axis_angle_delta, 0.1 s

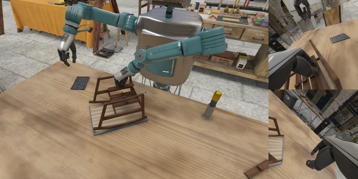R 540 -350 287, 0 0 -100, 100 0 0, 12, tips 15 28 124, 15 66 125, 7 43 74. L 436 -124 155, -19 -19 -96, -74 67 1, 0, tips 15 -38 125, 16 -56 126, 7 -44 66. Base. Camera 989 238 678, -68 -34 -65, -46 89 1

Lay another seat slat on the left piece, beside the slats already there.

right position: 0.0 0.0 0.0; rotation: 0.50 -0.84 -0.21 0.1; gripper: 1.2; thumb: 0.0 0.0 0.0; index: -0.1 0.0 0.0; middle: 0.0 0.1 -0.1
left position: 0.1 -0.3 -1.4; rotation: -0.40 -0.80 0.44 0.4; thumb: 0.1 -0.7 -0.2; index: 0.1 0.8 -0.3; middle: 0.0 0.0 0.0
base: 0.0 0.0 0.0
